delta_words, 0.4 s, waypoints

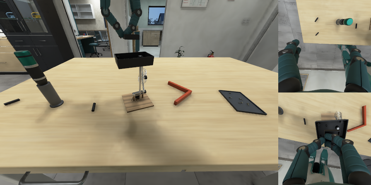R -43 8 302, 1 100 -2, 95 0 32, 0, tips 0 -7 146, 12 7 146, -12 6 146. L -475 -100 229, 0 100 0, 100 0 0, 126, tips 0 75 145, 12 -74 147, -12 -74 147. Base. Head 0 35. Camera 271, 0 57 82, 100 0 0

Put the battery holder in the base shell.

R left 3 down 28 away 2 tipaway 0t500508497i500493497m500493497 L right 0 tipaway 0t500500500i500500500 B500500500
